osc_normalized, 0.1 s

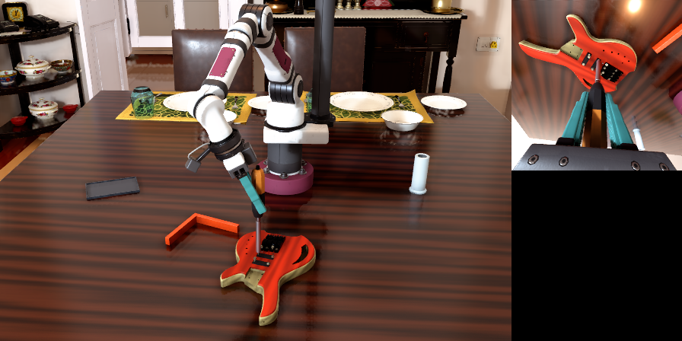R 422 -51 917, -8 42 -91, -98 -17 0, 27. Camera 1430 4 1467, -90 -6 -42, -6 100 -1

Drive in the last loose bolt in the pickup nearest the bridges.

[0.000, 0.000, -0.009, 0.000, 0.000, 0.000, 0.57]
